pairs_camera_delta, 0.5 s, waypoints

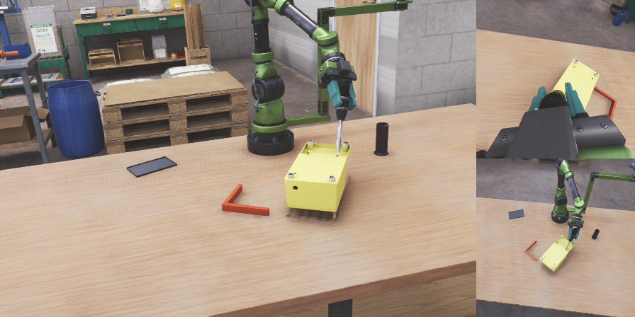R 291 -152 1256, 12 88 -45, -91 -8 -40, 37. Camera 604, -7 -92 -38

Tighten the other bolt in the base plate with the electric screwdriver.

position x=-13 y=-6 z=-7 rotation rx=+2.6 ry=+1.5 rz=-1.4 grip=-37
